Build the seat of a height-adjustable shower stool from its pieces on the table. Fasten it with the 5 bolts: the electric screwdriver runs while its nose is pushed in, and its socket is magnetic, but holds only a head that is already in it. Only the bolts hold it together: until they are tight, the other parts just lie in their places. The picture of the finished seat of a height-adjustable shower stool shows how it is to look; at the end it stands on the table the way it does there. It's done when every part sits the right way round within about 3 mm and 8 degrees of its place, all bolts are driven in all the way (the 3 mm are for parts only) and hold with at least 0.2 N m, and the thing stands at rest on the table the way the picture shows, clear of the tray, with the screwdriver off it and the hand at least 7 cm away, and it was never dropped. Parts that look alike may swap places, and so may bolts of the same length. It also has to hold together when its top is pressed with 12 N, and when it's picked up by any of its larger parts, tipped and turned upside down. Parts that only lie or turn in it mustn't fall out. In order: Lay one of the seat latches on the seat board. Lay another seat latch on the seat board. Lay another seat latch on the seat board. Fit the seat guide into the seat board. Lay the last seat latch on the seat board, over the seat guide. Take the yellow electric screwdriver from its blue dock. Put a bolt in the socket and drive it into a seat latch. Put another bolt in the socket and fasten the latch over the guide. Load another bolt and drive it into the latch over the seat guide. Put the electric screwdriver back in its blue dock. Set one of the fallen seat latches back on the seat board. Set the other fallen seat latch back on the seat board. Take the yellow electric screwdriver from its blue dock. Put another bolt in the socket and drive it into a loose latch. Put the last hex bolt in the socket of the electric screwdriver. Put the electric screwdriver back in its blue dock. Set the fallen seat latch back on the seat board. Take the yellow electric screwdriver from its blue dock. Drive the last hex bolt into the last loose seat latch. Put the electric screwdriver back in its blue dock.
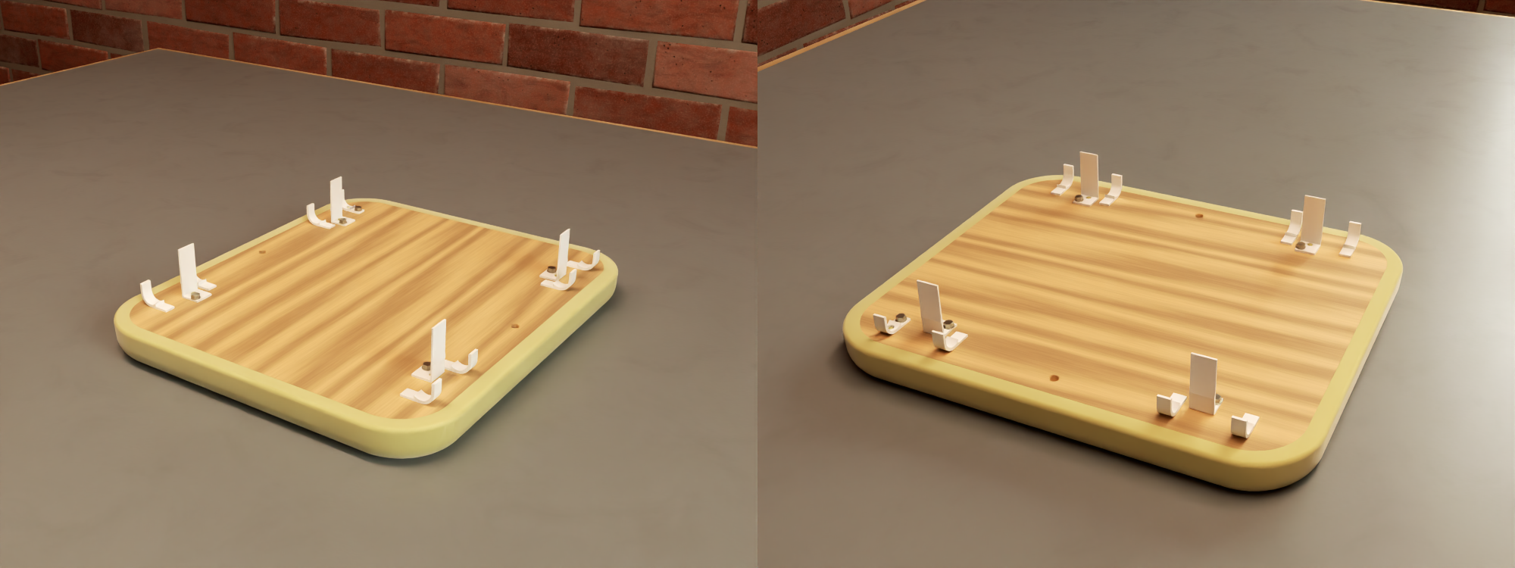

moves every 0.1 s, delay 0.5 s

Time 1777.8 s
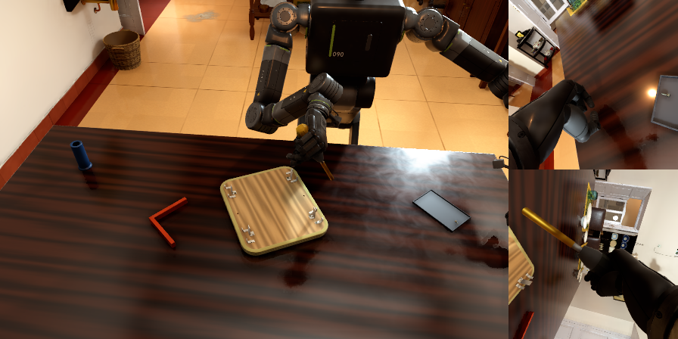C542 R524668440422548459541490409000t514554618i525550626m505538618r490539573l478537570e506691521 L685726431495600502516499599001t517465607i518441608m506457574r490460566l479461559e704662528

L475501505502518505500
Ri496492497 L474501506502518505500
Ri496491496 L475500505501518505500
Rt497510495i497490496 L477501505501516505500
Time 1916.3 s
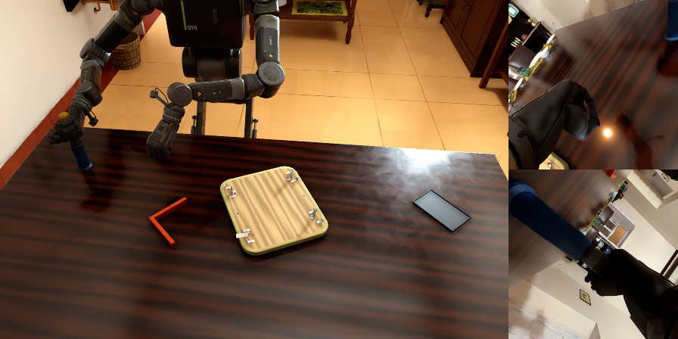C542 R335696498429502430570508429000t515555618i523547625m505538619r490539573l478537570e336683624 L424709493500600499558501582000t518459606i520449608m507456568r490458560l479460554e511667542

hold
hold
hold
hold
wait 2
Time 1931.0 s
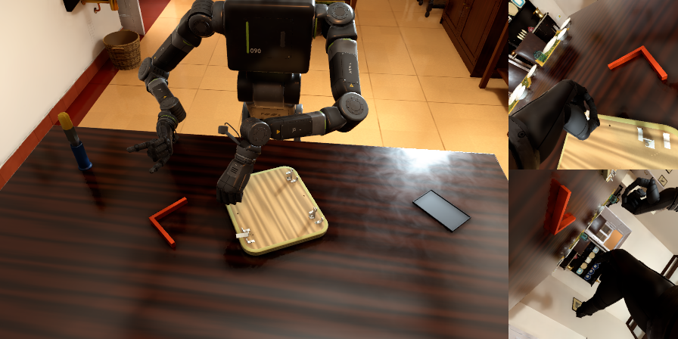C542 R413694471428501430570508429071t515488623i516605623m506543574r490540566l479539560e401688593 L482709445500600499559501581000t518459606i520450608m507456568r490458560l479460555e569667494

L511506481491517499500t500504501i499496501m500500502r500500502
L513506481491517499500t500503500i500497500
L514506481491517499500t500502500i500498500m500500502
L513506481492516499500t500502500i500498500
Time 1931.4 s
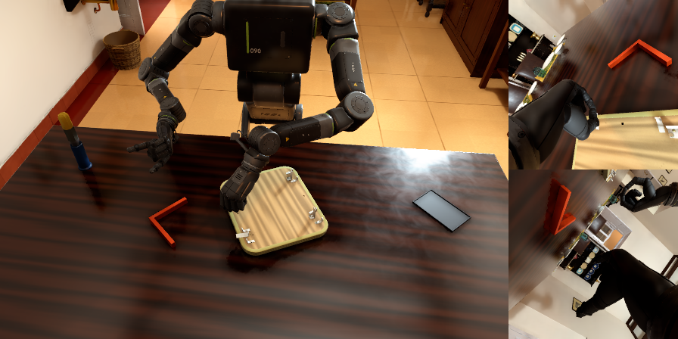C542 R413694471428501430570508429071t515488623i516605623m506543574r490540566l479539560e401688593 L486711437500599489574507567000t518458605i519448607m506456570r490459562l479460556e573666494

L513506481492516499500m500501501
L511505484492514500500t500502500
L509504488494511500500t500501500
L506502493496507500500
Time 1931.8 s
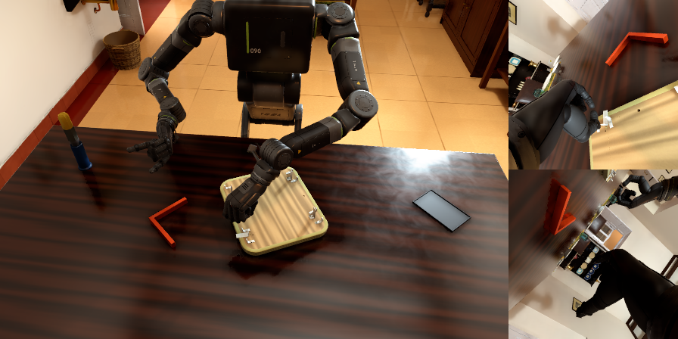C542 R413694471428501430570508429071t515488623i516605623m506543574r490540566l479539560e401688593 L490714429498597477588513545000t518464606i518442608m506455573r490460566l479461559e576665493

hold
L502499500499501500500
hold
hold
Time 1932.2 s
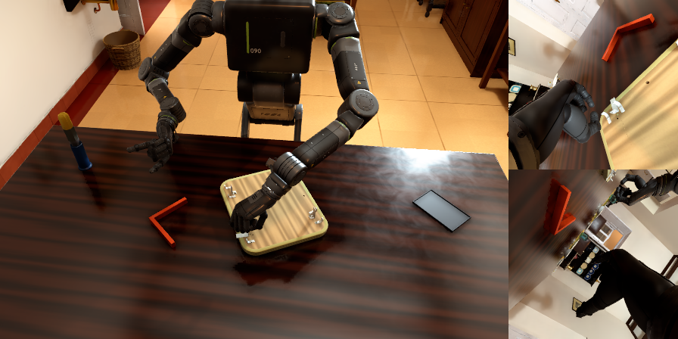C542 R413694471428501430570508429071t515488623i516605623m506543574r490540566l479539560e401688593 L495717420493594467596516523003t517466606i518440608m506456574r490460566l479461559e576665493

L501499501
hold
hold
hold
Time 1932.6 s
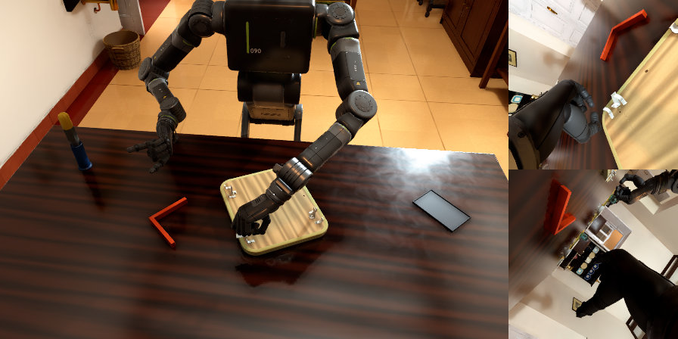C542 R413694471428501430570508429071t515488623i516605623m506543574r490540566l479539560e401688593 L496718418491593464597516516003t517466606i518440608m506456574r490460566l479461559e575665493

hold
hold
hold
hold
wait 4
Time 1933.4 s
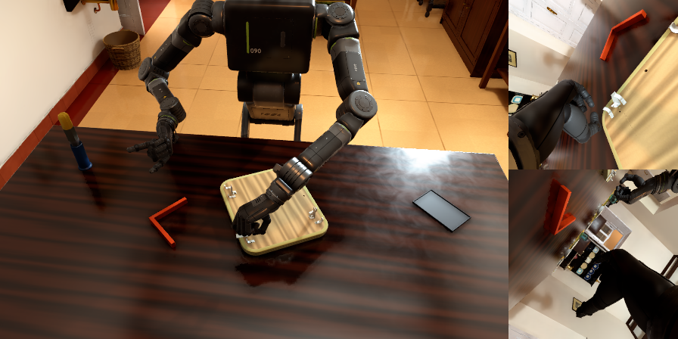C542 R413694471428501430570508429071t515488623i516605623m506543574r490540566l479539560e401688593 L496718418491593464597516516003t517466606i518440608m506456574r490460566l479461559e575665493

hold
hold
hold
hold
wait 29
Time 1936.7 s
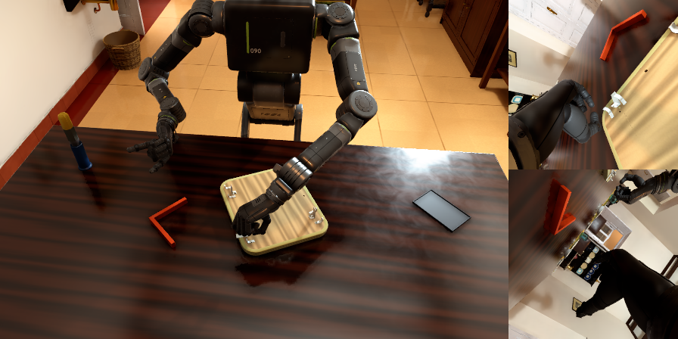C542 R413694471428501430570508429071t515488623i516605623m506543574r490540566l479539560e401688593 L496718418491593464597516516003t517466606i518440608m506456574r490460566l479461559e575665493

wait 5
L500502507
L499506515e510501502
L499509518
L499510517
L499511511
L499510503
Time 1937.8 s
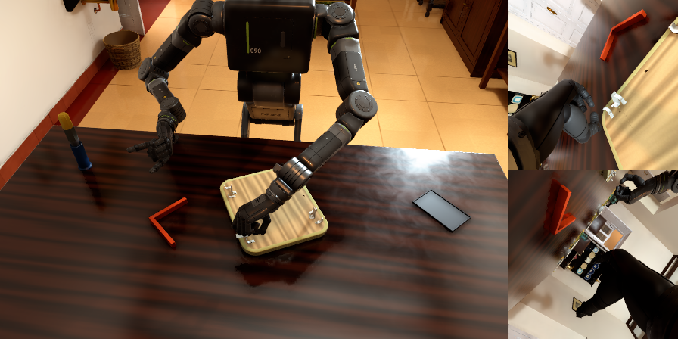C542 R413694471428501430570508429071t515488623i516605623m506543574r490540566l479539560e401688593 L496718418491593464597516516003t517466606i518440608m506456574r490460566l479461559e575665493

L500510498
L500510497
L500506498
L501502499
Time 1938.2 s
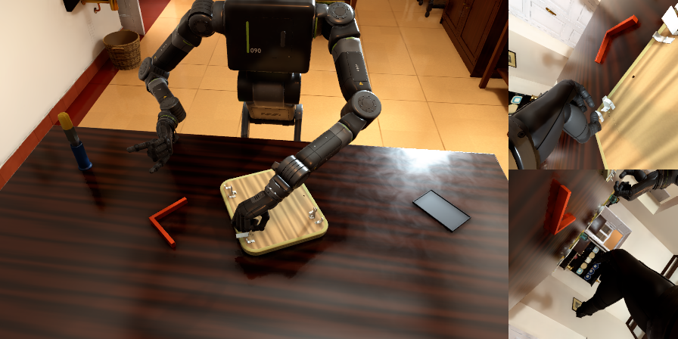C542 R413694471428501430570508429071t515488623i516605623m506543574r490540566l479539560e401688593 L495721425491593464597516516003t517466606i518440608m506456574r490460566l479461559e579667495

hold
hold
hold
hold
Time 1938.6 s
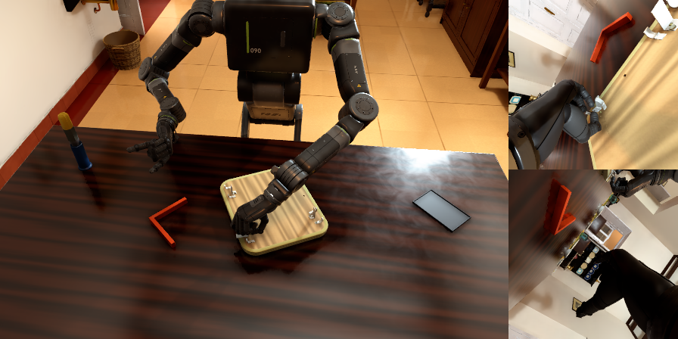C542 R413694471428501430570508429071t515488623i516605623m506543574r490540566l479539560e401688593 L495726425491593464597516516003t517466606i518440608m506456574r490460566l479461559e577669495

Lt500499500i500501500
Lt500495500i500505500
hold
Li500505500
Li501505500
Lt500499500
Lt500498500
Lt500501500
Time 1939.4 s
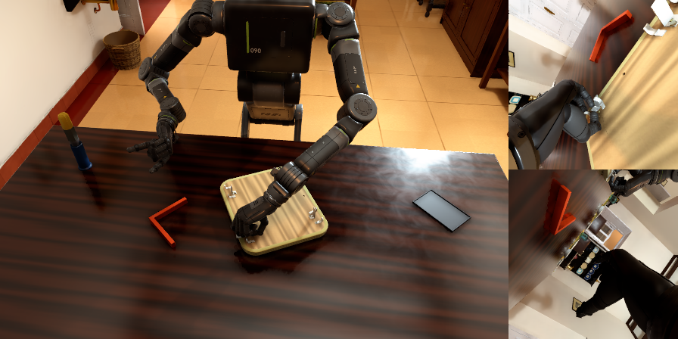C542 R413694471428501430570508429071t515488623i516605623m506543574r490540566l479539560e401688593 L495727425491593464597516516001t517465606i518442608m506456574r490460566l479461559e576669496

Lt500499498i500503498m500500499r500500499
Lt501497498i501505497m500500497r500500497l500500498
Lt501495498i501505497l501500497
Lm500500497r500500497
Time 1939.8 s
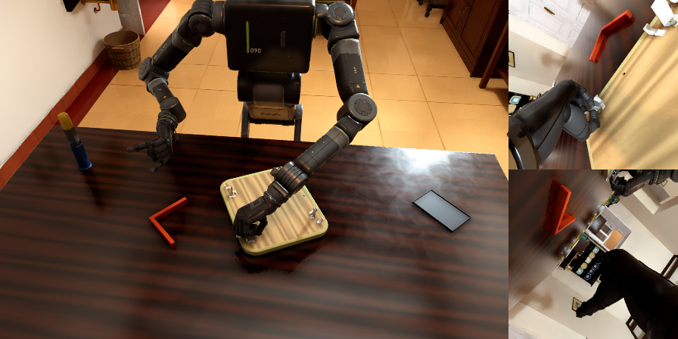C542 R413694471428501430570508429071t515488623i516605623m506543574r490540566l479539560e401688593 L495727424491593464597516516000t517462606i519447608m506456574r490460566l479461559e576669496

Lm500500497r500500497l501499497
Lt500495498m500500497r500500497
Lm500500497r500500497l500500498
L501497500i501505497m500500497r500500497l500500498
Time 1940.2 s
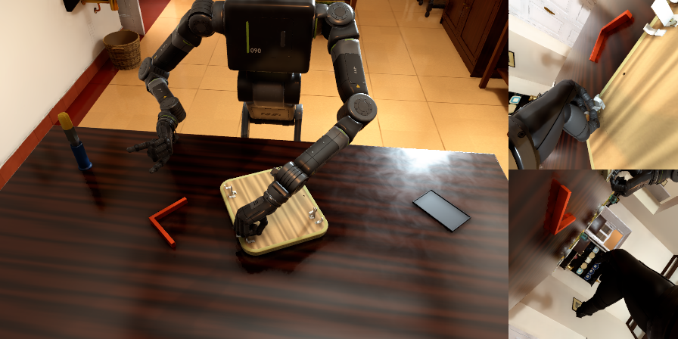C542 R413694471428501430570508429071t515488623i516605623m506543574r490540566l479539560e401688593 L495727424491593464597516516000t518461605i519449607m506456573r490460565l479461559e576669496

L501493499m500500497l500500498
L502488499m500500497r499499498l500499498
L502486500
L507488506500499500500m500499498l500499499
L515492515500497500500r500499499l500499499
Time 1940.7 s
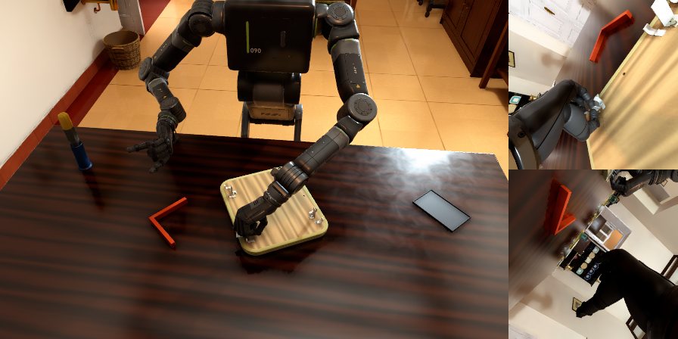C542 R413694471428501430570508429071t515488623i516605623m506543574r490540566l479539560e401688593 L495727424491593464597516516000t518461606i520449608m506456568r491460560l479461554e576669496

L522496521500496500500m500499499
L524499524501496500500r500498499l500499499
L523500524501496500500
L522500524500496500500
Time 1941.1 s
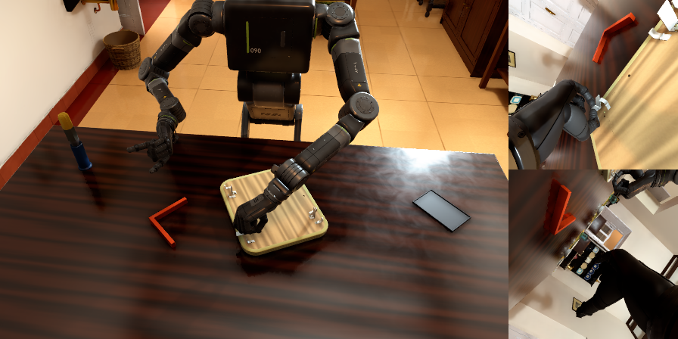C542 R413694471428501430570508429071t515488623i516605623m506543574r490540566l479539560e401688593 L495723424491593464597516516000t518460606i521449608m506456564r490459557l479460552e578668495

L523500525500496500500
L524499525500496500500t501496498
L524498524500496500500
L524499524501496500500
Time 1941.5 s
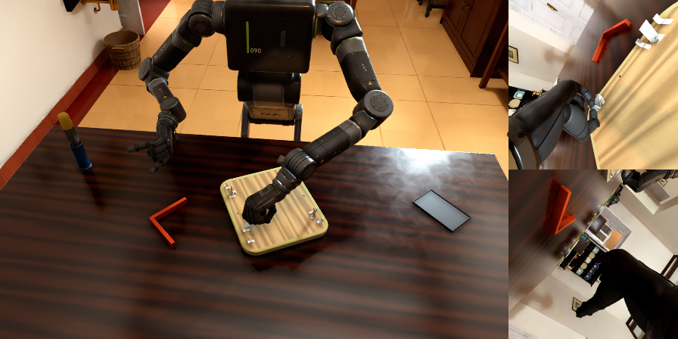C542 R413694471428501430570508429071t515488623i516605623m506543574r490540566l479539560e401688593 L503721432493593464596516521000t518460606i521449608m506455563r490458556l478459551e590668498

L522500522501496500500
L520502520500497500500
L515504514500498500500
L508507508
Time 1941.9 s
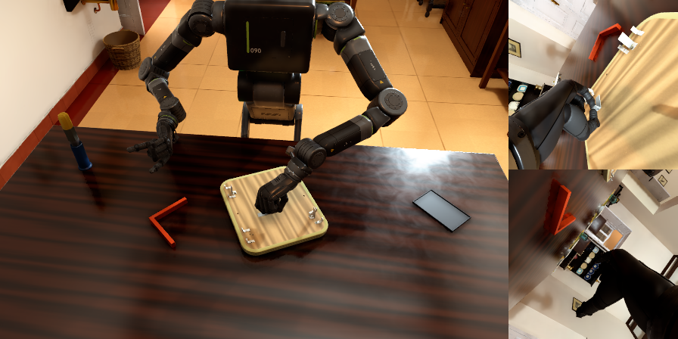C542 R413694471428501430570508429071t515488623i516605623m506543574r490540566l479539560e401688593 L512721442495593463595516527000t518460606i521449608m506455563r490457556l478458551e603670505

L502509502
L500510500
L500508500
L501504500
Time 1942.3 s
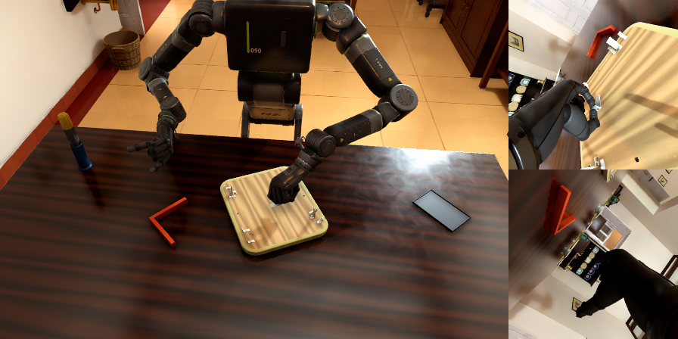C542 R414694471428501430570508429071t515488623i516605623m506543574r490540566l479539560e401688593 L522721451497593463593516532000t518460606i521449608m506455563r490457556l478458551e613671513

hold
hold
hold
hold
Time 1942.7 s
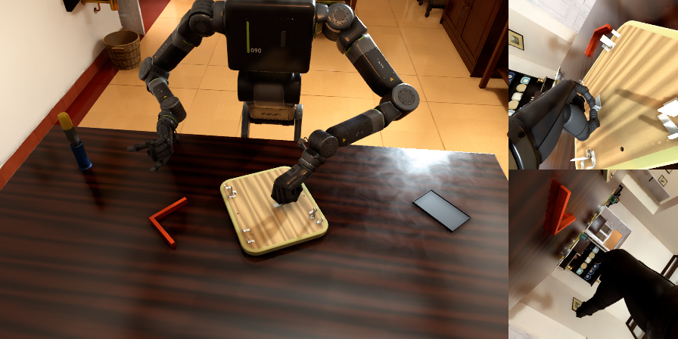C542 R414694471428501430570508429071t515488623i516605623m506543574r490540566l479539560e401688593 L524725453497593463593516533000t518460606i521449608m506455563r490457556l478458551e614673515

Lt501497498
Lt501499499i500501499
Lt500501500i500499500
Lt500501500i500498500
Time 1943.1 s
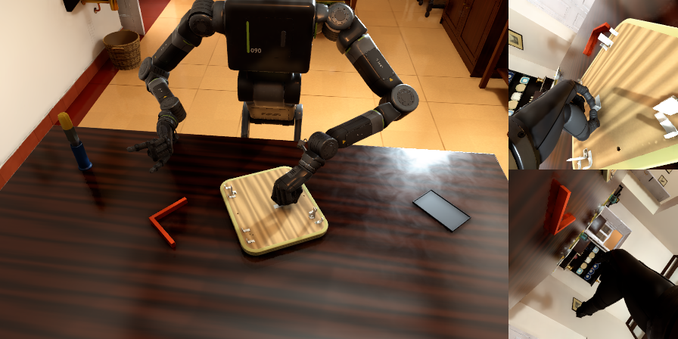C542 R414694471428501430570508429071t515488623i516605623m506543574r490540566l479539560e401688593 L524726453497593463593516533000t518460606i521449608m506455563r490457556l478458551e614673515

Lt500502500i500498500
Lt500503500i500497500
Lt499507500i499492500m500501504r500502502l500501501
Lt500506501i499491500m500502507r500502506l501502505
Lt500503500i498494500m500502507r500500505l500501504
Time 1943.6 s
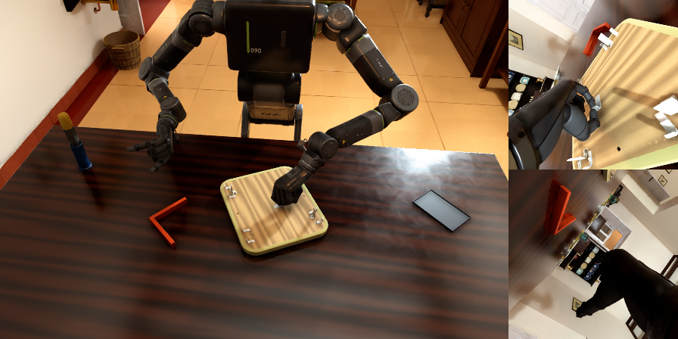C542 R414694471428501430570508429071t515488623i516605623m506543574r490540566l479539560e401688593 L524726453497593463593516533000t518461606i521449608m506455563r490457556l478458551e614673515

Lm500500506r500500503l500501503
Lm500499505r500500502l501502503
Li499500500r500500502
Lt500500501r500500502l501501502
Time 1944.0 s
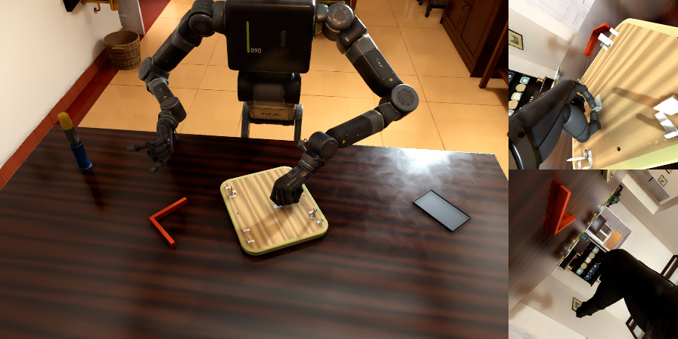C542 R414694471428501430570508429071t515488623i516605623m506543574r490540566l479539560e401688593 L524726453497593463593516533002t518466606i520442608m506456565r490459557l478459551e614673515

Lr500500502
Lr500500502l500499501
hold
Lr500501501l500499501
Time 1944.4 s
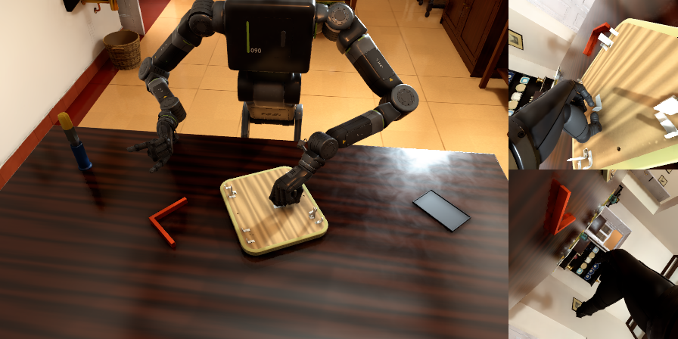C542 R414694471428501430570508429071t515488623i516605623m506543574r490540566l479539560e401688593 L524726453497593463593516533005t518468606i519438608m506456573r490459562l479461557e614673515

L500493500r500501501l500500501
L499485500
L500483499496499499500
L501489498491499497500e502501502
L503494498487500495500
L503495497484500494500
L503496497484499494500
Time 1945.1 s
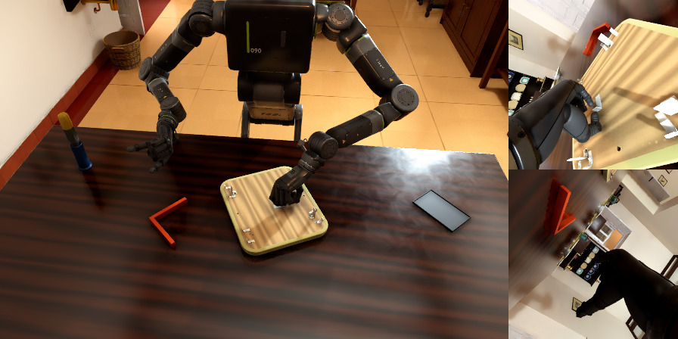C542 R414694471428501430570508429071t515488623i516605623m506543574r490540566l479539560e401688593 L524725453497593463593516533005t518468607i518438608m506456574r490460566l479461559e614673515

L502497497484499494500
L503497497484500495500
L503496497484500495500
L502497497487500496500
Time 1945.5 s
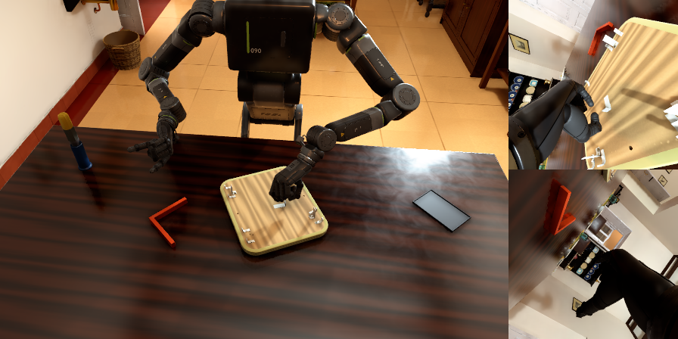C542 R414694471428501430570508429071t515488623i516605623m506543574r490540566l479539560e401688593 L524720452501588453594516532005t518468607i518438608m506456574r490460566l479461559e615673516

L501498497491500497500
L501499498495500498500
hold
hold
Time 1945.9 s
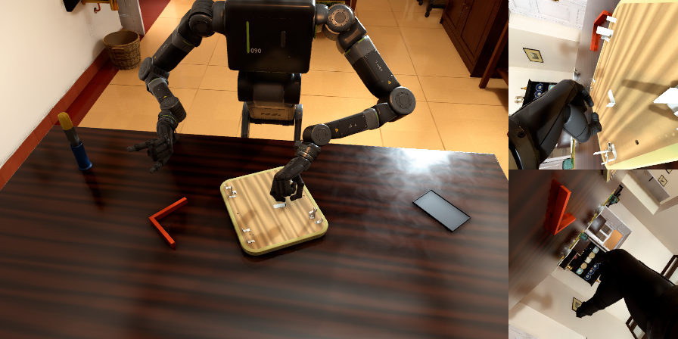C542 R414694471428501430570508429071t515488623i516605623m506543574r490540566l479539560e401688593 L525718451508574434595515529005t518468607i518438608m506456574r490460566l479461559e614679520

hold
hold
hold
hold
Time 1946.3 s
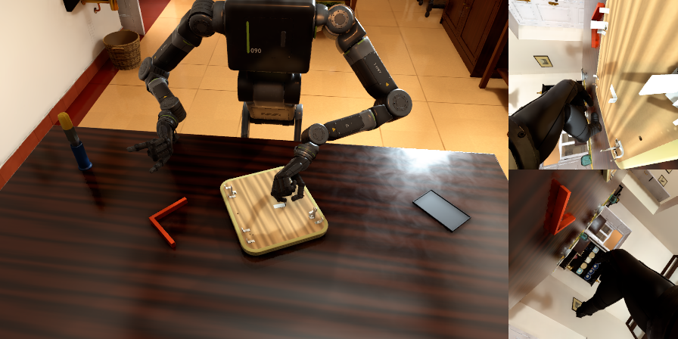C542 R414694472428501430570508429071t515488623i516605623m506543574r490540566l479539560e401688593 L526717449511564424595515527005t518468607i518438608m506456574r490460566l479461559e613682523

hold
hold
hold
hold
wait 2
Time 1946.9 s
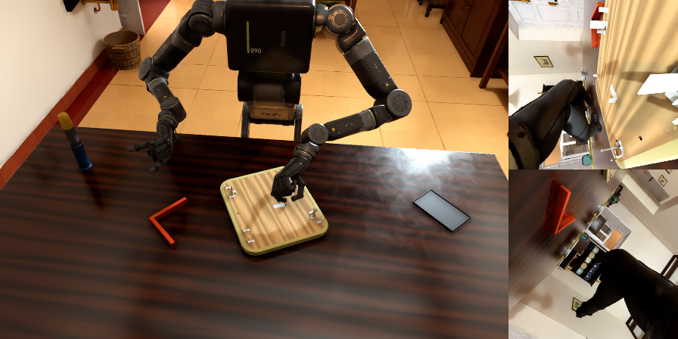C542 R414694471428501430570508429071t515488623i516605623m506543574r490540566l479539560e401688593 L526717449512564424595514527005t518468607i518438608m506456574r490460566l479461559e613682524

hold
hold
hold
hold
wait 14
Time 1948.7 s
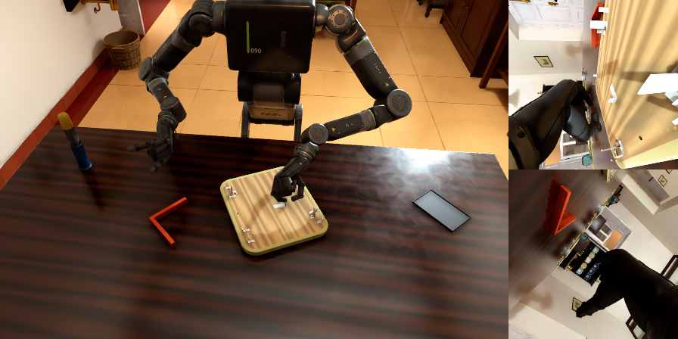C542 R414694471428501430570508429071t515488623i516605623m506543574r490540566l479539560e401688593 L526717449512564424595514527005t518468607i518438608m506456574r490460566l479461559e613682524

hold
hold
hold
hold
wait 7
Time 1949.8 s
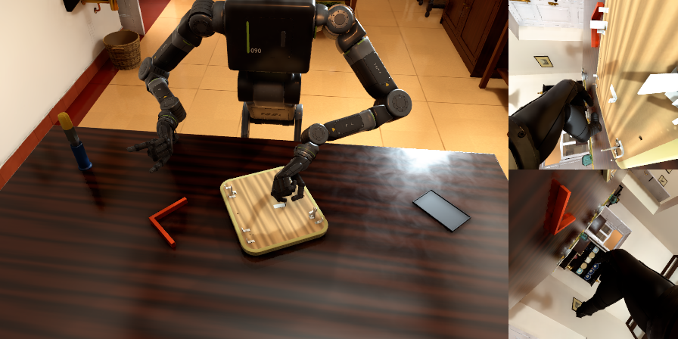C542 R414694471428501430570508429071t515488623i516605623m506543574r490540566l479539560e401688593 L526717449512564424595514527005t518468607i518438608m506456574r490460566l479461559e613682524

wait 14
L498502505500501500500
L494507514499503500500
L492512518499504500500
L494514514500503500500
L497515508
L499514502
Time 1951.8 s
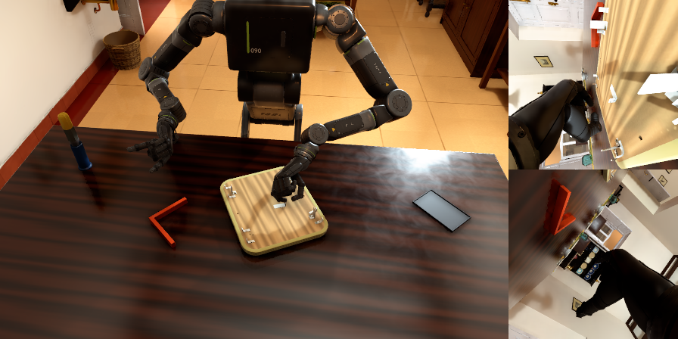C542 R414694471428501430570508429071t515488623i516605623m506543574r490540566l479539560e401688593 L526717449512564424595514527005t518468607i518438608m506456574r490460566l479461559e613682524

L500510501
L500504500
hold
hold
